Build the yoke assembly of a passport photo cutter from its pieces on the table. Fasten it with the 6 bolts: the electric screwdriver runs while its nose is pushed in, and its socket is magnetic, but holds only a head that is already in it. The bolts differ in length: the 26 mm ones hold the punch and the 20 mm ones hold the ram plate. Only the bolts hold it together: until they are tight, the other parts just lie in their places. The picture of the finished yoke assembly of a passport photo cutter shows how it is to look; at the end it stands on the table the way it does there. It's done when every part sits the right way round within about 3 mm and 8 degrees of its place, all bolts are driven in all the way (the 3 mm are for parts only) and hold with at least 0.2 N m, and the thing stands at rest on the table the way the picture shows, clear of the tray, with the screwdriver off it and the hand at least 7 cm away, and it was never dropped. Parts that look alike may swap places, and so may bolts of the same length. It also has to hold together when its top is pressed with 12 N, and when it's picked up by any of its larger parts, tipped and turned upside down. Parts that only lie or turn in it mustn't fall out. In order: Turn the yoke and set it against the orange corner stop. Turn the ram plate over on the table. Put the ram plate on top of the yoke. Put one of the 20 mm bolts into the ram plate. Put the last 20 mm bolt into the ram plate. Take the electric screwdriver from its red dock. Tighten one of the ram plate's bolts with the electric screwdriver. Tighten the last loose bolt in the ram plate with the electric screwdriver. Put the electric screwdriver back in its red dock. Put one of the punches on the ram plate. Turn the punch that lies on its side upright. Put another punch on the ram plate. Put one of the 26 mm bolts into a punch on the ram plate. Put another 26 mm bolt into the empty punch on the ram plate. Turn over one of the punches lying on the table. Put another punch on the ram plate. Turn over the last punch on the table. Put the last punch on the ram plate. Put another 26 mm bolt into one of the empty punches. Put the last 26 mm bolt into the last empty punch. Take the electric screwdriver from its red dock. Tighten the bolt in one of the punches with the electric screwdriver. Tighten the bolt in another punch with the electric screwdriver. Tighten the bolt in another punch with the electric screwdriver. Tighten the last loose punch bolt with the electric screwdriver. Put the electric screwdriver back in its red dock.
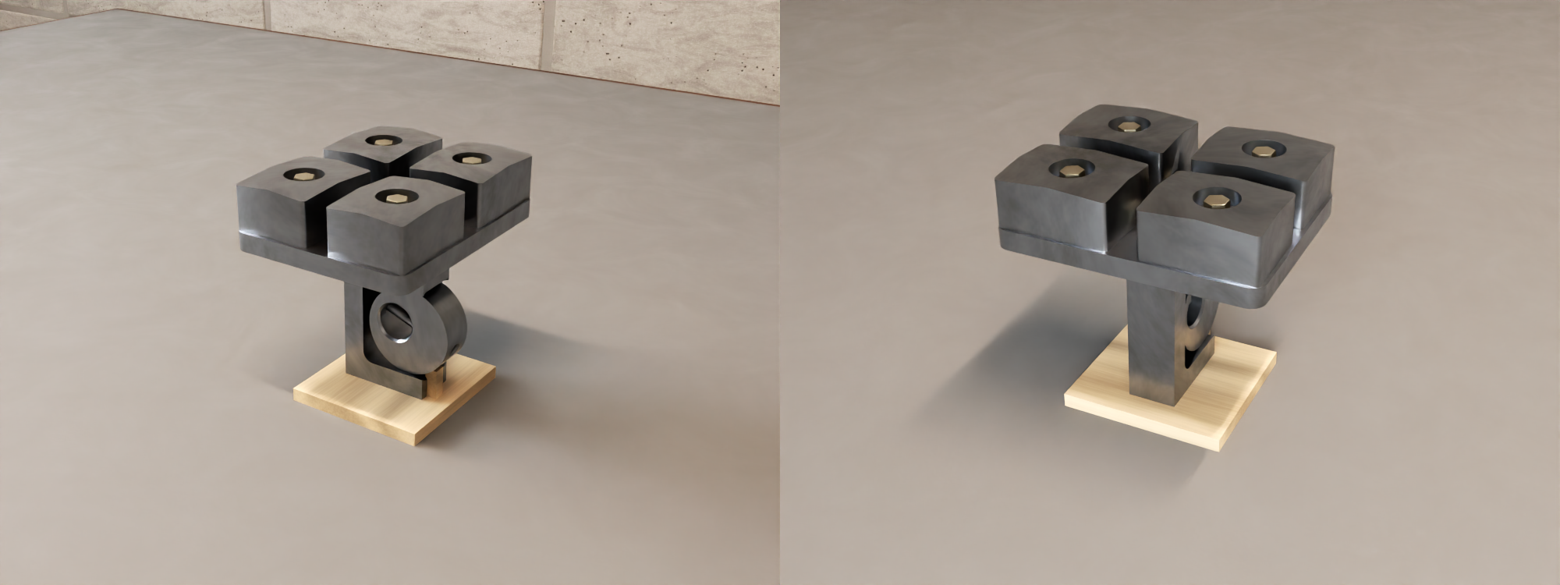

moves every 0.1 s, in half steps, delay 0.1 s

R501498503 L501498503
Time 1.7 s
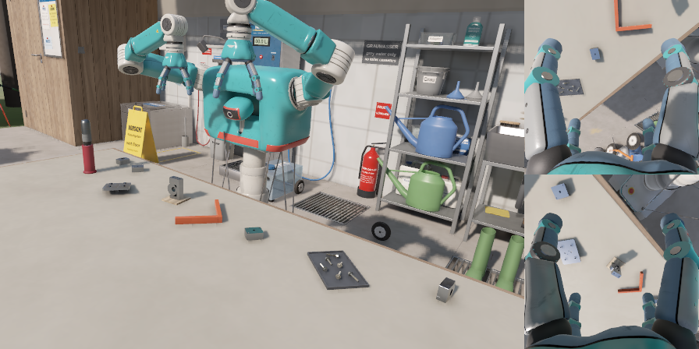C518 R425538586500600501577500437126t500427623i572500623m500572623r428500623e374515626 L485527489500600500423500564126t500573623i573500623m500427623r427500623e547505508

L502496501
hold
R502496501
L501496503
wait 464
R499496504 L502496505
R486496508500494500500e491490518 L505500519e512494502
R471496514500488500500e481482538 L506506539e526486506
R451494526500478500500e472478560 L509512566e536476512
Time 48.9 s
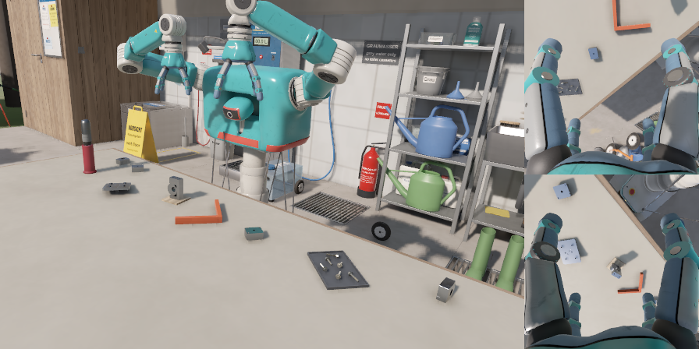C518 R423538586500600501579500439126t500427623i572500623m500572623r428500623e373514628 L485528492500600500423500564126t500573623i573500623m500427623r427500623e548505508

R436494533500470500500e468476578 L510522585e543470517
R425494538500466500500e469472591 L513526593
R421492538500464500500e475468598 L515526589
R417492538499464502500e483468599 L512520569
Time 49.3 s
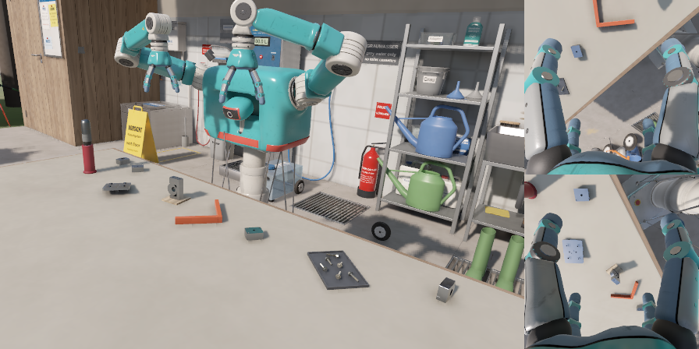C518 R408537593501600501591500458126t500427623i572500623m500572623r428500623e366509643 L487533509500600500423500564126t500573623i573500623m500427623r427500623e556500511

R415494538499464502500e492472593 L505512547
R422494536500466500500e497482580 L501504524
R432492532500468500500
R448492525500476500500
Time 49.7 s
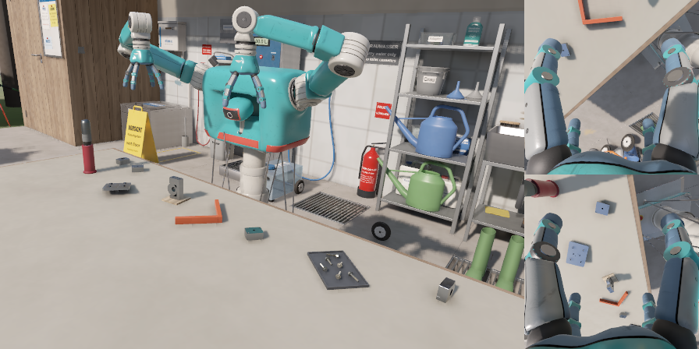C518 R391536601501600500598499482126t500427623i572500623m500572623r428500623e364503663 L488536518500600500423500564126t500573623i573500623m500427623r427500623e558500511

R466494517500484500500
R484494509 L502496501
hold
hold
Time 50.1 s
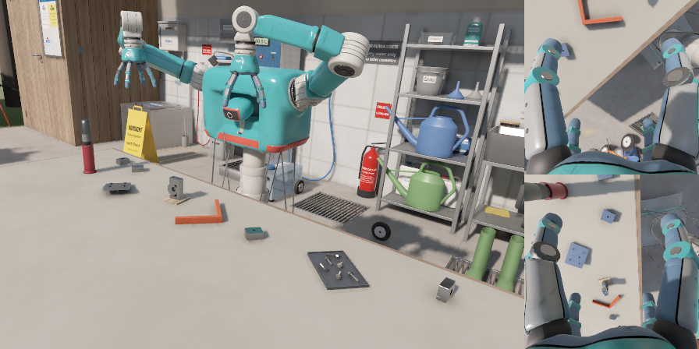C518 R384536603501600500600499492126t500427623i572500623m500572623r428500623e363505669 L488536518500600500423500564126t500573623i573500623m500427623r427500623e558500511

hold
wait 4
L504496501 B500500503
R504498495500498500500 L508496501500498500500 B500500510
R506496485500496500500 L517496500500496500500 B500500519
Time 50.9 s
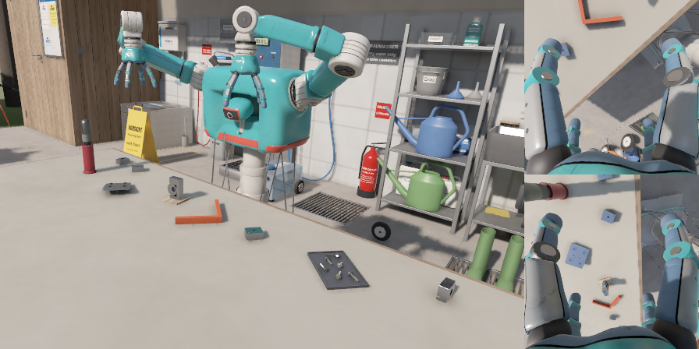C518 R384536603501600500600499493126t500427623i572500623m500572623r428500623e363505669 L489536518500600500423500563126t500573623i573500623m500427623r427500623e558500511

R509496478499494502500 L528496500499494502500 B500501526
R512496475499492502500 L532498500499494502500 B500501532
R514498475500494500500 L530498499500494500500 B500502539
R514500475500494500500 L526498499501494498500 B500504545
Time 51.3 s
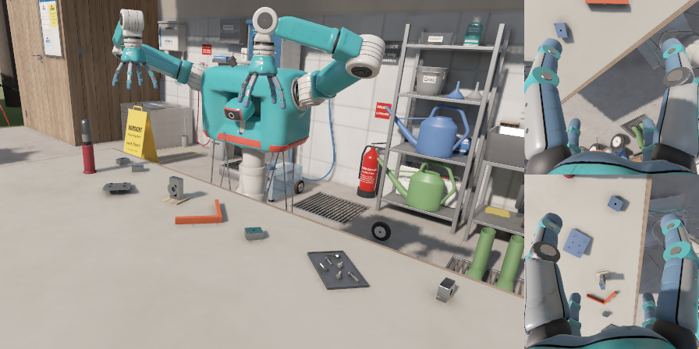C518 R389536590500600500600500505126t500427623i572500623m500572623r428500623e361505655 L503536518499600500415500553126t500573623i573500623m500427623r427500623e571501518

R514498475500494500500 L526498499500494500500 B500505550
R515496478500494500500 L528496500500494500500e528494515 B500507555
R519496479500496500500 L529496503500494500500 B500509560
R520496482498496499500 L527496502500496500500 B500511565
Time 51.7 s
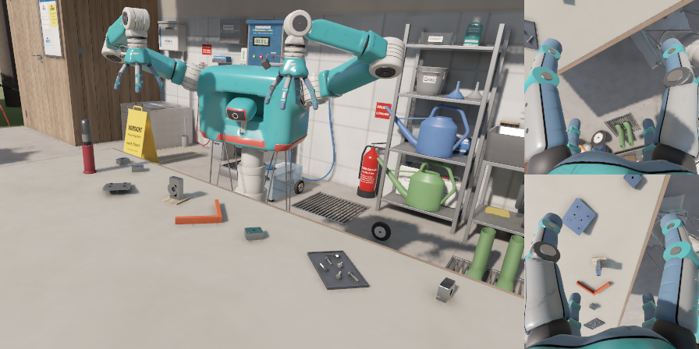C518 R399536569500600500597500525126t500427623i572500623m500572623r428500623e360505629 L525535522500600500406500535126t500573623i573500623m500427623r427500623e591500534

R519498484500496500500 L525498501500496500500 B500513570
R521498485500496500500 L525496503500496500500 B501515573
R520498486500496500500 L524496505500496500500 B502517577
R519496490500496500500e513492488 L522498504 B503519578
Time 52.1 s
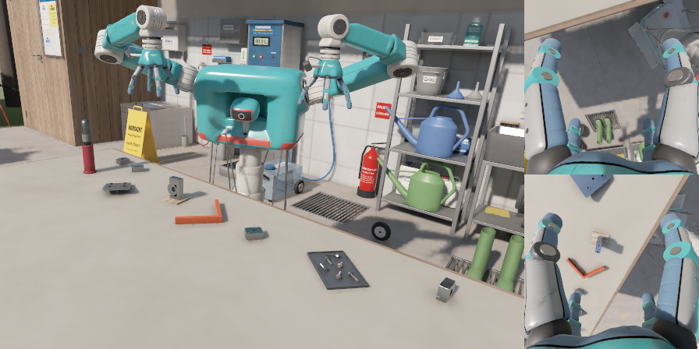C518 R418536548501600500588499547126t500427623i572500623m500572623r428500623e366504598 L552535533500600500401500512126t500573623i573500623m500427623r427500623e612501560

R516496493 L520498503500498500500 B503522579
R514498497 L516498504 B504524578
R511498500 L510496502 B504527577
R509496504 L509496499 B505530572
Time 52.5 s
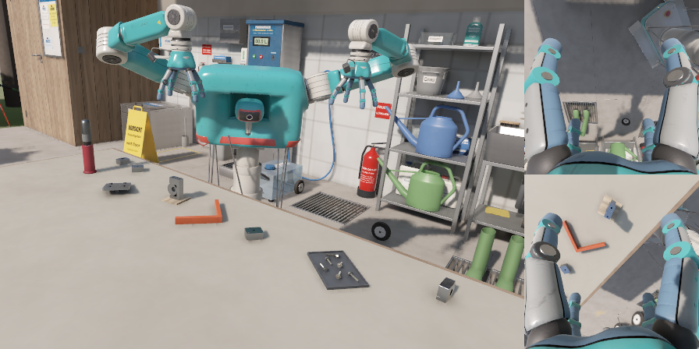C518 R445536530500600501571499570126t500427623i572500623m500572623r428500623e380503564 L578536553500600500401499484126t500573623i573500623m500427623r427500623e627501596

R503496503500502500500 L505498491500502500500 B504532566
R500498506 L503498493501504498500 B504535565
R499498508498502499500 L502498494 B503538564
R503498508498502499500 L506498496500502500500 B503540560
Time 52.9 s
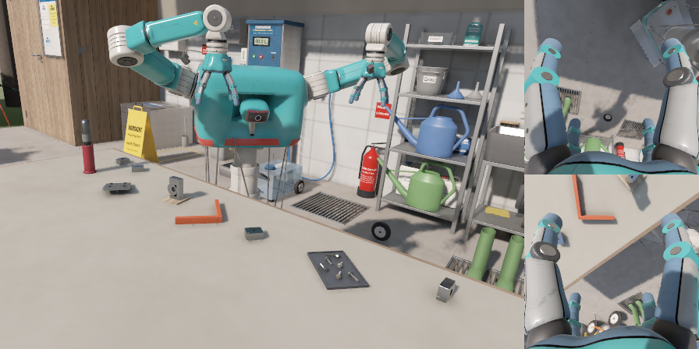C518 R471536520500600501553499585126t500427623i572500623m500572623r428500623e401503535 L595536573500600500408500461126t500573623i573500623m500427623r427500623e630502629

R502496507500504500500 L507496494 B503543555
R498496506500504500500 L505496491500504500500 B502546551
R495498507500504500500 L504496491500504500500 B501548547
R493498506500504500500 L503496493500504500500 B501551542
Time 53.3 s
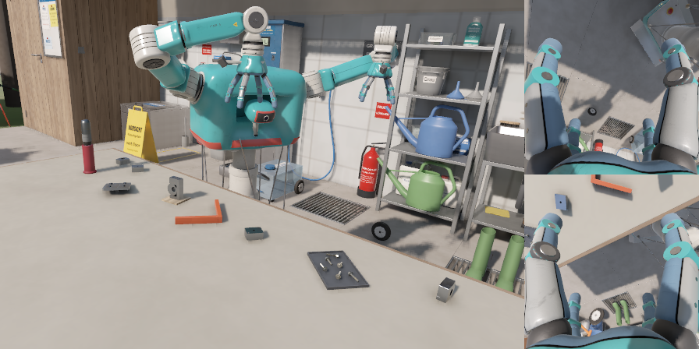C518 R495536517500600500535500594126t500427623i572500623m500572623r428500623e424503514 L606536593500600500417500444126t500573623i573500623m500427623r427500623e627502657

R493498506500504500500 L504498489500504500500 B501553537
R492498505500504500500 L505498487500504500500 B500555531
R488496504500506500500 L503496486500506500500 B499557525
R484496502500506500500 L501496485500506500500 B499558519
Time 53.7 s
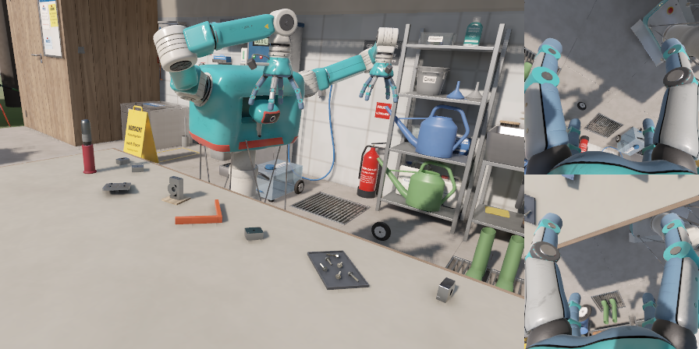C518 R512536517500600500522500598126t500427623i572500623m500572623r428500623e443503501 L612536607500600500426500433126t500573623i573500623m500427623r427500623e620502675

R484496502500506500500 L502498484500506500500 B498560513
R485498501 L501498481500506500500 B497561506
R482496502500504500500 L496496481 B497562506
L498494495498502499500 B496562508
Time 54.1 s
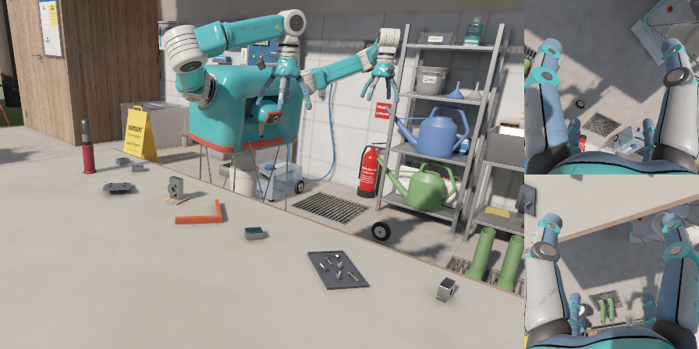C518 R517536517500600500520500598126t500427623i572500623m500572623r428500623e450503496 L614536610499600500427500431126t500573623i573500623m500427623r427500623e618502679

R496496505500502500500 L502498501498502499500 B497563496
R484498498500506500500 L498498484500506500500 B503564492
R481498499 L496494483 B517564491
R489498496500504500500 L501500481500504500500 B531563483
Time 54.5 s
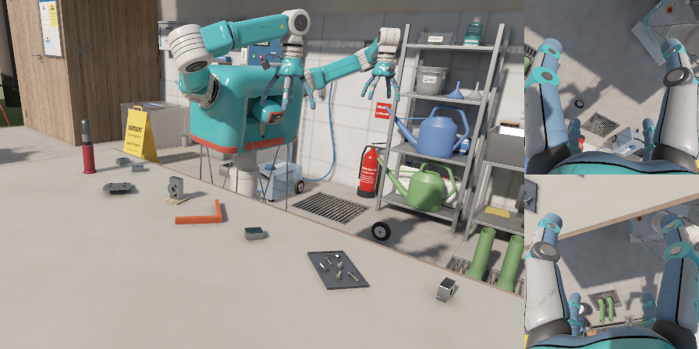C518 R520536517500600500519500598126t500427623i572500623m500572623r428500623e455502492 L616535611500600499428500431126t500573623i573500623m500427623r427500623e617502681

R494500489502504501500 L508504473502504501500 B541562480
R487500491502504501500 L500500477502504501500 B547561478
R486496497 L494494489 B547560478
R489494502 L495494496 B540560477
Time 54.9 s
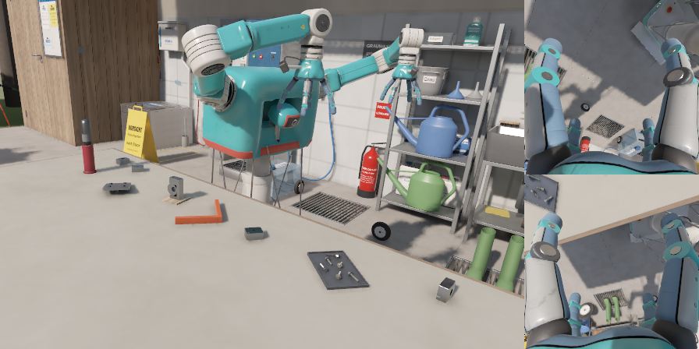C518 R533536500500600501521499598126t500427623i572500623m500572623r428500623e466503478 L631536592500600500427500432126t500573623i573500623m500427623r427500623e631502665

R491496501 L494496498 B528559477
R489496500 L492496499 B514559476
R488494504498502499500 L489494500498502499500 B502559474
R488494504 L491494496 B497559469
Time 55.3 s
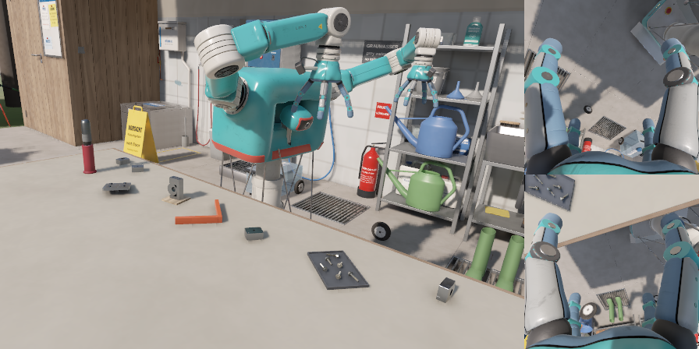C518 R539536492500600501521499598126t500427623i572500623m500572623r428500623e474503468 L639536583500600500427500432126t500573623i573500623m500427623r427500623e641502654

R488498498 L490498492501502498500 B494557482
R511502500502496501500 L502498516501496498500 B494555492
L502498522 B495555482
R493494502500500500500 L493496502499500502500 B495555468
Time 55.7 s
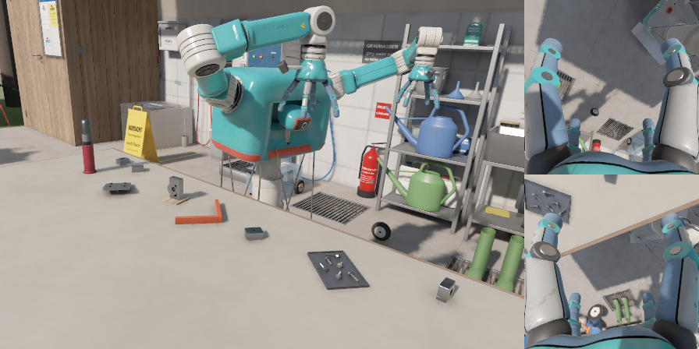C518 R531536491500600501528499596126t500427623i572500623m500572623r428500623e464503473 L637536576500600500422500437126t500573623i573500623m500427623r427500623e645502644

R466498493498506499500 L484496470500506500500 B494554457
R464500493501508498500 L481496465500508500500 B492552463
R485496501 L489496489 B492549470
R497494501500498500500 L496498505500500500500 B493547467
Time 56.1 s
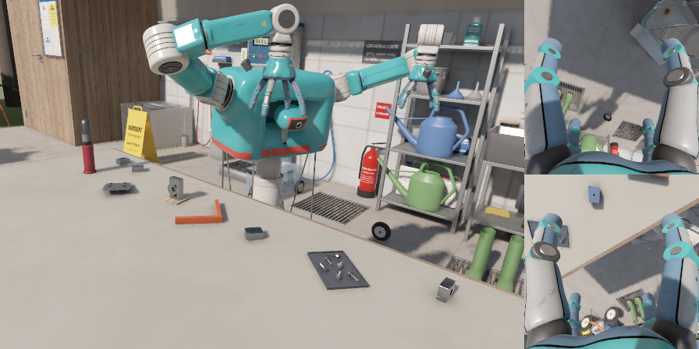C518 R508536492501600501547499588126t500427623i572500623m500572623r428500623e442503485 L628536554500600500411500454126t500573623i573500623m500427623r427500623e650502622

R491498496499500502500 L493498495e497492497 B494545457
R474498494500504500500 L481498478500504500500 B495544447
R463496501500506500500 L474496473498506499500 B495542441
R468496505500506500500 L476496478500506500500 B495539438
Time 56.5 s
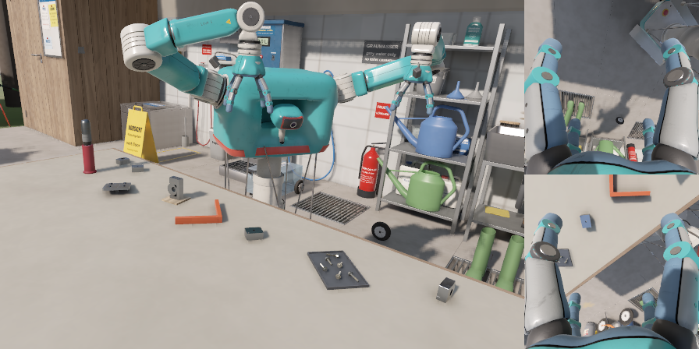C518 R488536497501600500561499579126t500427623i572500623m500572623r428500623e422503501 L616536536500600500404500471126t500573623i573500623m500427623r427500623e651501601

R473498504500506500500 L477496482500504500500 B495536436
R475498503500504500500 L477496487500504500500 B496534431
R474496505500504500500 L476498489500504500500 B496531429
R479496505e484494520 L481498493 B496528427
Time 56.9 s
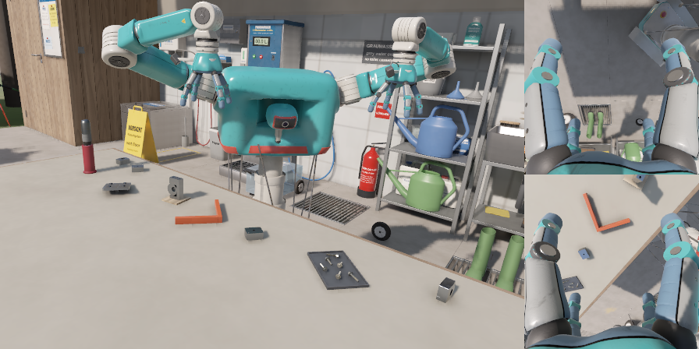C518 R460536510501600500580499561126t500427623i572500623m500572623r428500623e398504531 L595535515500600500400500496126t500573623i573500623m500427623r427500623e645500568

R481498505 L481498495500502500500 B497525424
R480496507500502500500 L478496496 B498522423
R481498505 L480498497500502500500 B499520419
R480498507500502500500 L479498498500504500500 B499517417
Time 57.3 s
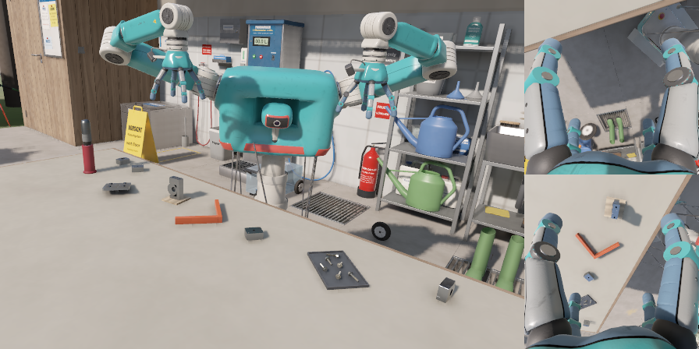C518 R437536529501600500592499538126t500427623i572500623m500572623r428500623e383503567 L568536500500600500402500521126t500573623i573500623m500427623r427500623e631500538

R486496509499502502500 L483496500 B500514417
R487496510 L484496502 B501511418
R488498504 L488498504 B502509419
R489498502 L490498505 B502507419
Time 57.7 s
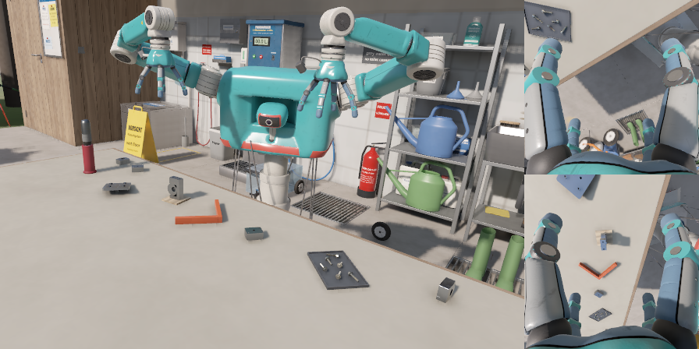C518 R420536553500600500599500515126t500427623i572500623m500572623r428500623e378504604 L540536493500600500411500545126t500573623i573500623m500427623r427500623e611500513

R493496502 L493496506 B502504423
R496496499500498500500 L500496506499498502500 B503502429
R497496492500496500500 L506498507500496500500 B503500433
R495498490500496500500 L507498503500496500500 B503498436
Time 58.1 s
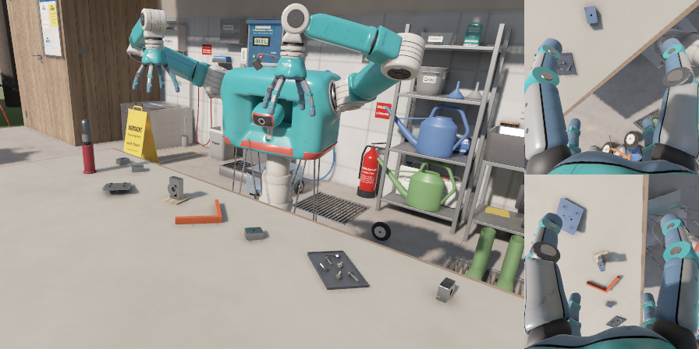C518 R410536576500600500600500494126t500427623i572500623m500572623r428500623e382504636 L515535492499600500422500562126t500573623i573500623m500427623r427500623e588500495

R497498492500496500500 L509496505500496500500 B503496441
R497498490500496500500 L511496504500496500500 B502494447
R498496489500496500500 L512498502500496500500 B502492453
R499496487500496500500 L515498501500494500500 B501490459
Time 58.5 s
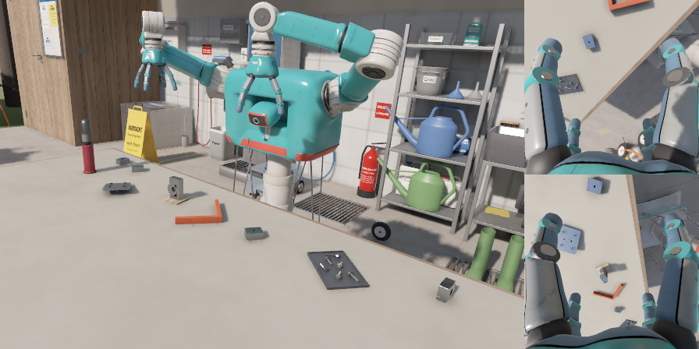C518 R406536592500600500598500480126t500427623i572500623m500572623r428500623e390504657 L499536494500600500431500573126t500573623i573500623m500427623r427500623e570499483

R496498483500494500500 L515498501500494500500 B501489466
R498498482500494500500 L521496502500494500500 B500487471
R498496482500494500500 L522496500500494500500 B500486479
R501496481500494500500 L522496500500494500500 B500485483
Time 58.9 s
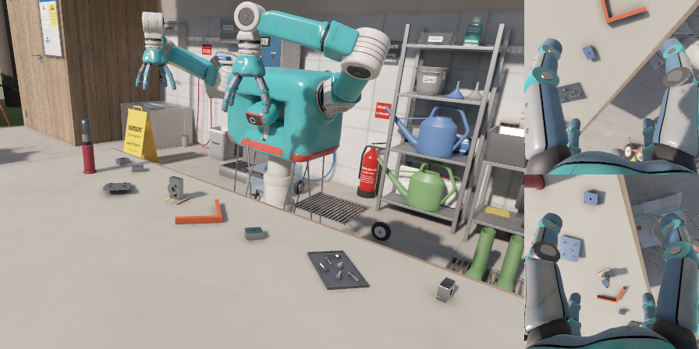C518 R404536598501600500597499475126t500427623i572500623m500572623r428500623e395505666 L492536496500600500435500576126t500573623i573500623m500427623r427500623e560499478

R502496484499494502500 L519496501500494500500 B500484489
R502496484499494502500 L520498499500496500500
R501496485500496500500 L520498499500496500500
R501498487 L513498499500496500500
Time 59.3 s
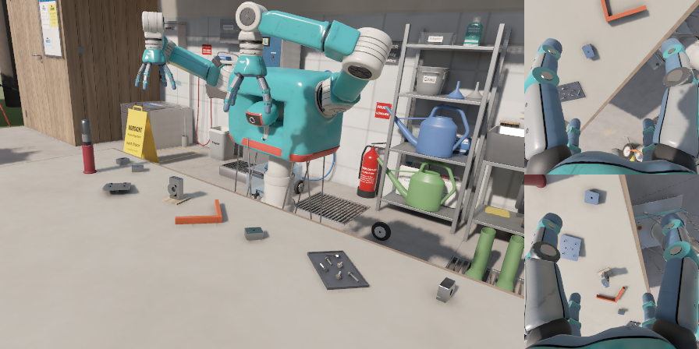C518 R404536597500600500597500477126t500427623i572500623m500572623r428500623e396505666 L493536496500600500434500575126t500573623i573500623m500427623r427500623e560499476

R501498492500498500500 L509498499
R501498496
hold
R502498501 L504496501
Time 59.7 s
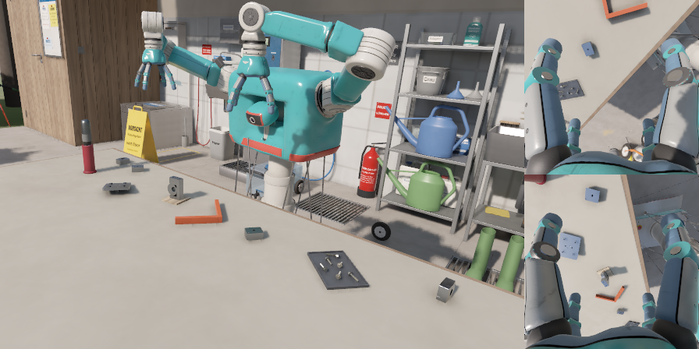C518 R404536596500600500597500478126t500427623i572500623m500572623r428500623e396505664 L495536496500600500433500575126t500573623i573500623m500427623r427500623e562499476

R500498500 L504496501500498500500
hold
hold
B500500500
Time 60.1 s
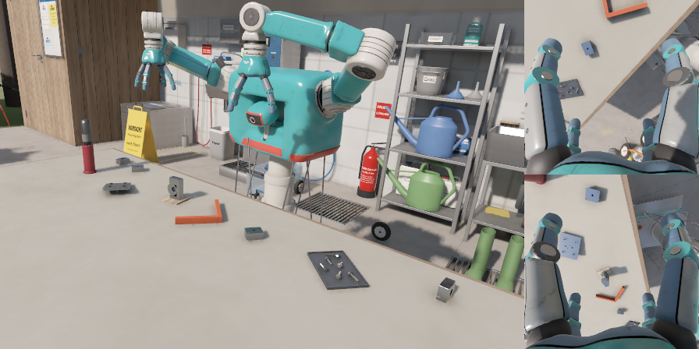C518 R404536595500600500597500477126t500427623i572500623m500572623r428500623e396505664 L495536496500600500433500574126t500573623i573500623m500427623r427500623e562499476

hold
R503496503
R501498498 L502498501
L503500499
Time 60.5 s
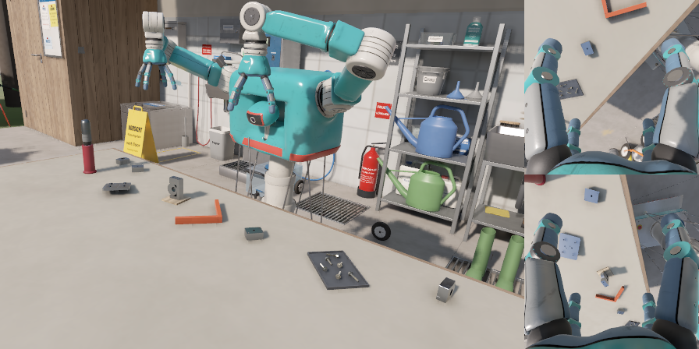C518 R405536596500600500597500477126t500427623i572500623m500572623r428500623e397505664 L495535496500600500433500574126t500573623i573500623m500427623r427500623e562499476

hold
hold
hold
hold
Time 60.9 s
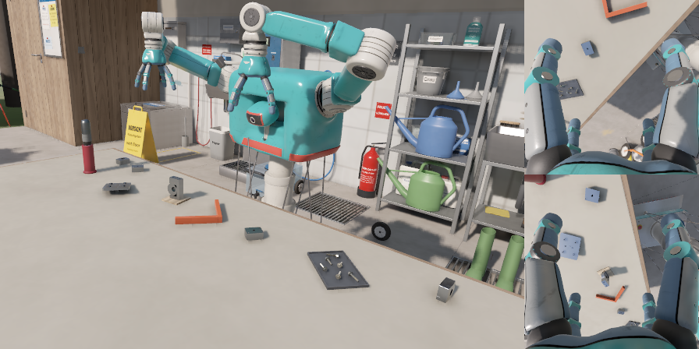C518 R404536596500600500597500477126t500427623i572500623m500572623r428500623e396505664 L495536496500600500433500574126t500573623i573500623m500427623r427500623e562500476

hold
hold
hold
hold
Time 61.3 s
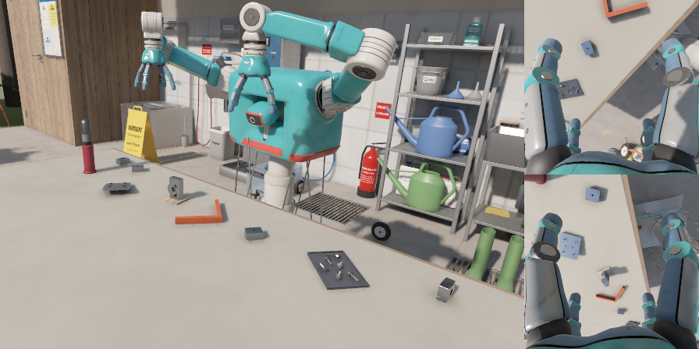C518 R404536595500600500597500477126t500427623i572500623m500572623r428500623e396505664 L495536496500600500433500574126t500573623i573500623m500427623r427500623e562500476

hold
L499496502
R503496503 L499496502
hold
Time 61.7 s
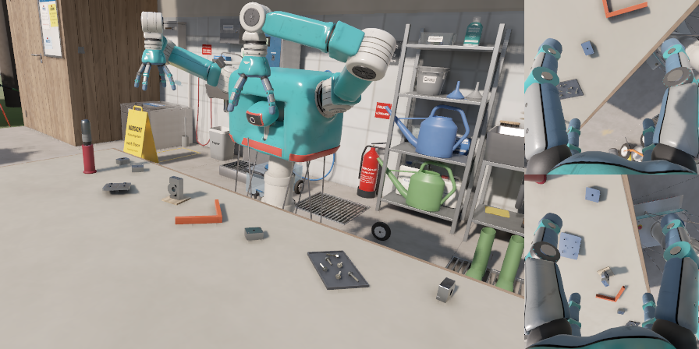C518 R404536595500600500597500477126t500427623i572500623m500572623r428500623e396505663 L495536496500600500433500574126t500573623i573500623m500427623r427500623e562500476

R501496503
hold
hold
hold
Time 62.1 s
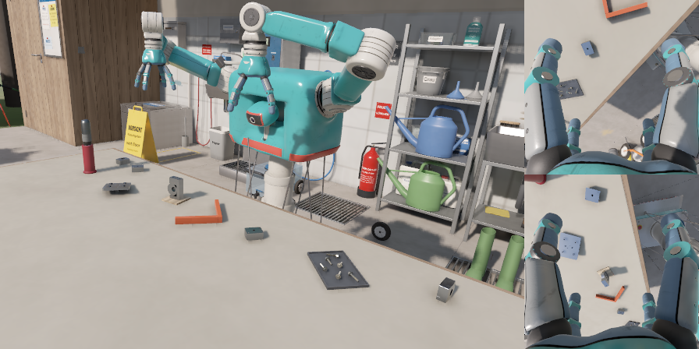C518 R404536596500600500597500477126t500427623i572500623m500572623r428500623e396505664 L495536496500600500433500574126t500573623i573500623m500427623r427500623e562500476

hold
hold
hold
hold
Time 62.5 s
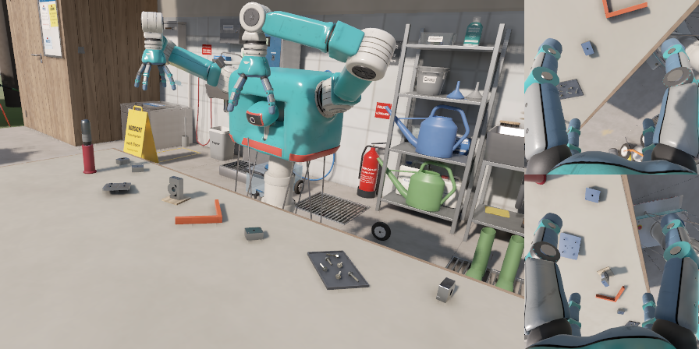C518 R404536596500600500597500477126t500427623i572500623m500572623r428500623e396505664 L495536496500600500433500574126t500573623i573500623m500427623r427500623e562500476

hold
hold
hold
hold
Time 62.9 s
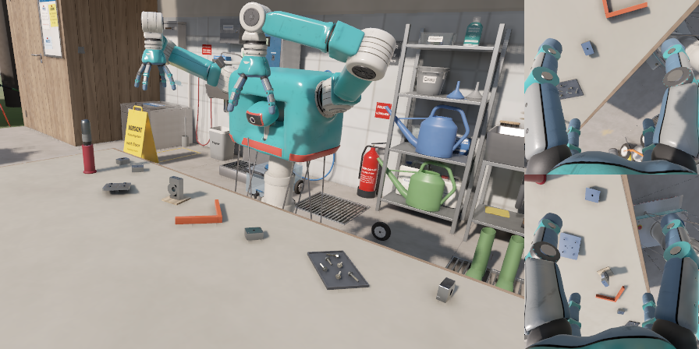C518 R404536596500600500597500477126t500427623i572500623m500572623r428500623e396505664 L495536496500600500433500574126t500573623i573500623m500427623r427500623e562500476

hold
hold
hold
hold
